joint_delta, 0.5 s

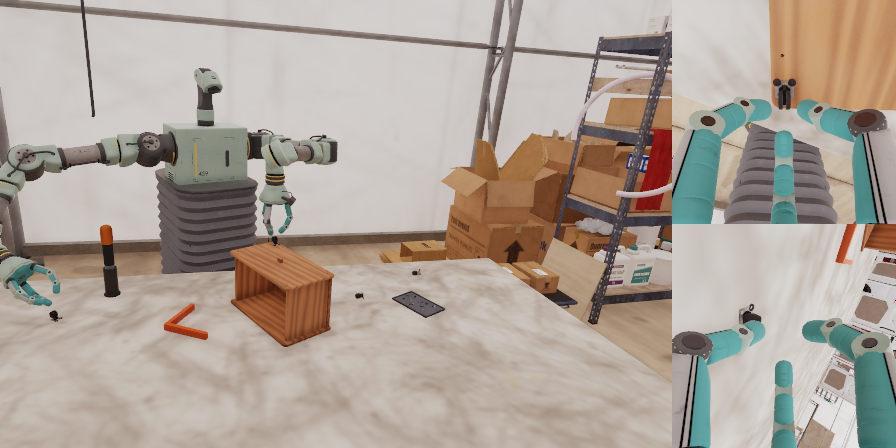R joints 38 90 -89 68 -6 66 55, 366 -590 65, 65 54 -54, 61 5 79, 39, tips 0 -27 146, 23 13 146, -25 14 146. L joints 95 17 -89 88 -122 114 -19, 515 35 223, 0 0 -100, 60 -80 0, 27, tips 0 22 146, 18 -11 146, -18 -11 146. Torso joints 345. Base. Camera 1739 -616 705, -77 56 -31, 57 82 6

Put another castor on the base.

R528531550578333374222502t500499501i502501501m501500500 L500500500500500500500501t500500500i500500499m500500500 B500500500
